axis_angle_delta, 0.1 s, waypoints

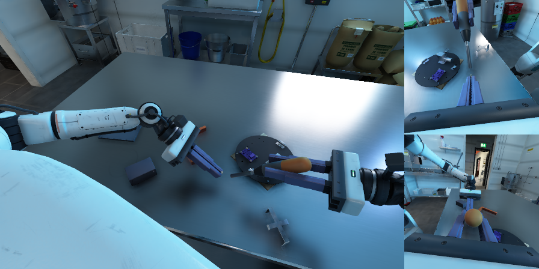R 440 37 937, -13 96 -26, 99 11 -6, 34. L 416 169 825, 14 -77 -62, -98 -19 1, 3. Base. Head 33 47. Camera 137 43 1324, 57 37 -74, 54 -84 0

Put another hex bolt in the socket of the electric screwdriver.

right position: -0.2 0.3 -0.2; gripper: 0.0
left position: 0.3 -1.6 -1.5; rotation: 0.09 -0.85 -0.53 0.4; gripper: 0.5
base: 0.0 0.0 0.0
head: -0.1 0.0
